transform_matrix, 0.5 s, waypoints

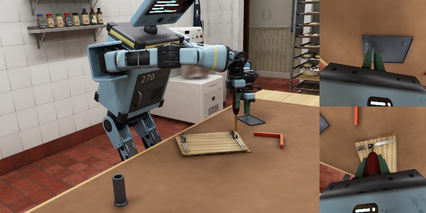R 553 54 946, 0 1 -100, 69 -72 -1, 30. L 449 386 796, 0 0 -100, 75 -66 1, 9. Base. Camera 1174 -1157 1352, -64 71 -29, 75 65 -6
right matrix: 0.721 0.693 0.002 0.553 0.693 -0.721 0.009 0.054 0.008 -0.005 -1.000 0.946; gripper: 0.030
left matrix: 0.660 0.751 0.005 0.449 0.751 -0.660 -0.003 0.386 0.001 0.006 -1.000 0.796; gripper: 0.009
base: 0.000 0.000 0.000

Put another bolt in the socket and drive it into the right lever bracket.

right matrix: 0.721 0.693 0.002 0.553 0.693 -0.721 0.009 0.054 0.008 -0.005 -1.000 0.937; gripper: 0.000
left matrix: 0.639 0.769 0.005 0.449 0.769 -0.639 -0.003 0.385 0.001 0.005 -1.000 0.786
